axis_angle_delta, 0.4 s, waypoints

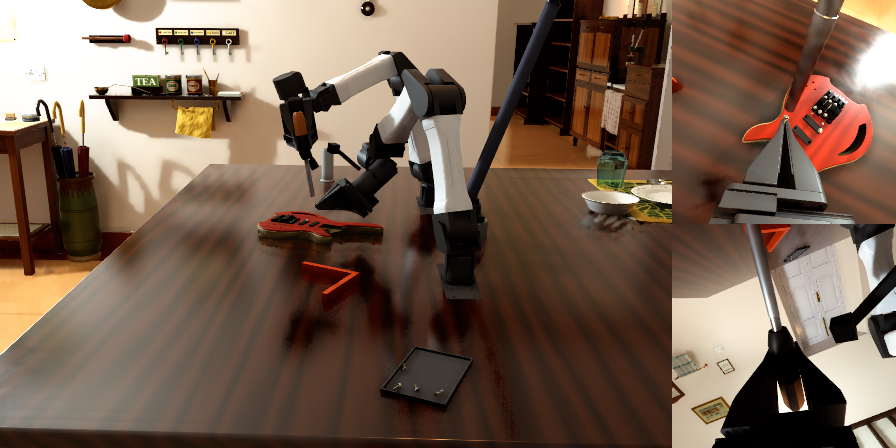R 397 47 989, -16 98 -11, -98 -14 17, 27. L 360 32 845, 73 21 -66, 25 -97 -3, 2. Camera 263 1599 1262, 4 -96 -28, -100 -4 1

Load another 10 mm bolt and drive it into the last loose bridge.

right position: -0.3 0.1 -0.8; rotation: -0.22 0.43 0.87 0.2; gripper: 1.7
left position: 0.0 0.0 0.0; rotation: -0.98 -0.06 0.18 0.1; gripper: 0.0
